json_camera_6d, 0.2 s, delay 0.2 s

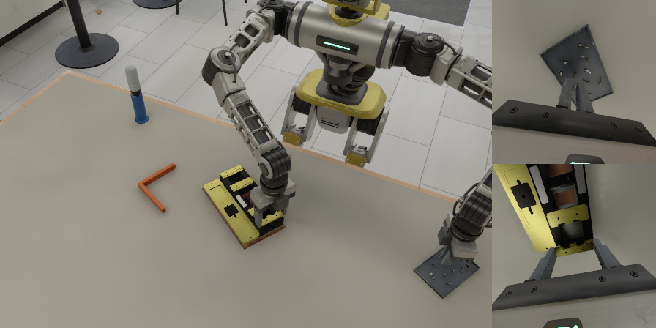R 68 139 1194, -1 68 74, 85 -38 36, 69. L 516 241 1139, 0 67 74, -12 73 -67, 10. Base. Camera 1799, 0 -68 -74
{"right": {"position": [0.068, 0.139, 1.194], "rotation": [-0.525, -0.630, 0.573, 0.851, -0.384, 0.358], "gripper": 0.069}, "left": {"position": [0.516, 0.241, 1.139], "rotation": [0.993, 0.086, -0.083, -0.119, 0.734, -0.668], "gripper": 0.010}, "base": [0.000, 0.000, 0.000]}

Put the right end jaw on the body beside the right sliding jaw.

{"right": {"position": [0.069, 0.143, 1.196], "rotation": [-0.521, -0.630, 0.576, 0.853, -0.386, 0.350], "gripper": 0.059}, "left": {"position": [0.516, 0.241, 1.139], "rotation": [0.993, 0.088, -0.084, -0.121, 0.734, -0.668], "gripper": 0.010}, "base": [0.000, 0.000, 0.000]}
